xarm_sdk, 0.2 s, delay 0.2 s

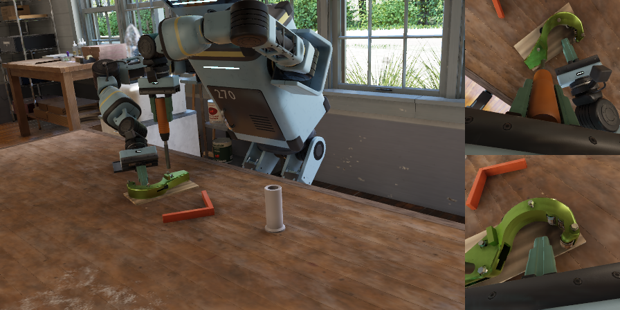R 537 13 781, 36 68 -64, 89 -46 1, 0. L 452 29 971, 1 1 -100, 49 -87 -1, 32. Base. Camera 1262 1144 1264, -67 -68 -30, -70 71 -7
right.set_servo_cartesian([536.8, 12.7, 781.0, 179.5, -50.4, 62.8])
right.set_gripper_position(0)
left.set_servo_cartesian([452.3, 28.7, 970.7, -179.7, -0.6, 29.0])
left.set_gripper_position(248)
base.move(0.0, 0.0, 0.0)

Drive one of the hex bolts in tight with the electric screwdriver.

right.set_servo_cartesian([536.1, 11.6, 773.2, 179.8, -49.5, 62.4])
left.set_servo_cartesian([453.0, 28.7, 971.2, -179.6, -0.5, 29.1])
left.set_gripper_position(0)
